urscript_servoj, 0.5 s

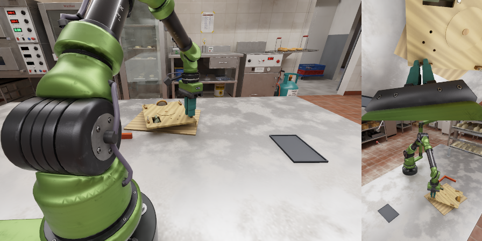R joints 9 39 -18 89 -3 63 13, 443 -176 59, 0 0 -100, 88 48 0, 11. Camera -174 -122 314, 90 -2 -43, -3 -100 -1
servoj([0.1591, 0.6888, -0.3111, 1.5542, -0.0549, 1.0966, 0.2209])
rq_move(225)

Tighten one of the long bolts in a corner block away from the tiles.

servoj([0.3090, 0.6638, -0.1099, 1.5625, -0.2058, 1.0737, -0.4947])
